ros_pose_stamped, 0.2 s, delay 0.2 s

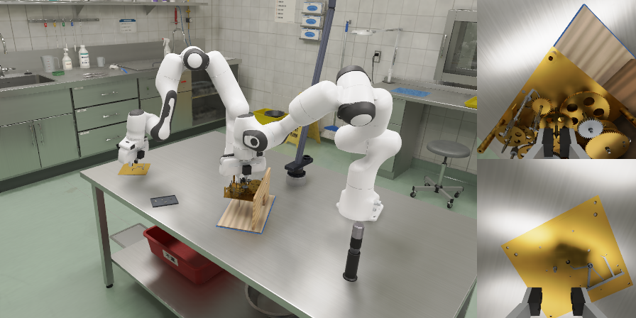R 505 -669 48, 4 -16 -99, -95 -31 1, 31. L 392 -15 141, 1 -1 -100, -91 41 -1, 6. Camera 1508 967 858, -68 -62 -39, -68 73 3
right_pose: {position: {x: 0.5051, y: -0.6694, z: 0.0482}, orientation: {x: 0.807, y: -0.585, z: 0.066, w: 0.054}}
right_gripper: {position: 0.0308}
left_pose: {position: {x: 0.3924, y: -0.0149, z: 0.1405}, orientation: {x: -0.545, y: 0.839, z: -0.006, w: 0.003}}
left_gripper: {position: 0.0065}

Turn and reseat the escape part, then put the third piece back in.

right_pose: {position: {x: 0.5050, y: -0.6695, z: 0.0482}, orientation: {x: 0.806, y: -0.585, z: 0.066, w: 0.054}}
left_pose: {position: {x: 0.3922, y: -0.0148, z: 0.1405}, orientation: {x: -0.545, y: 0.838, z: -0.006, w: 0.003}}
left_gripper: {position: 0.0004}
